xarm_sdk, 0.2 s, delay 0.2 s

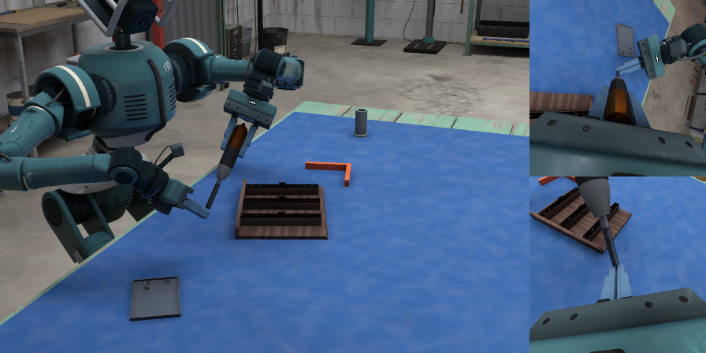R 487 -209 109, 33 68 -65, 94 -26 20, 2. L 491 -105 227, -1 -62 -79, -82 -44 36, 32. Base. Camera 1478 -1224 747, -58 73 -37, 78 62 -1
right.set_servo_cartesian([487.1, -209.2, 108.9, 163.0, -47.0, 87.2])
right.set_gripper_position(14)
left.set_servo_cartesian([491.2, -104.5, 226.8, 155.3, -29.9, -48.7])
left.set_gripper_position(245)
base.move(0.0, 0.0, 0.0)

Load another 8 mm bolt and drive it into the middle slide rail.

right.set_servo_cartesian([486.8, -209.0, 109.9, 162.9, -47.2, 87.4])
right.set_gripper_position(4)
left.set_servo_cartesian([491.8, -103.0, 226.6, 146.6, -19.7, -28.1])
left.set_gripper_position(1)
base.move(0.1, 0.1, 0.0)
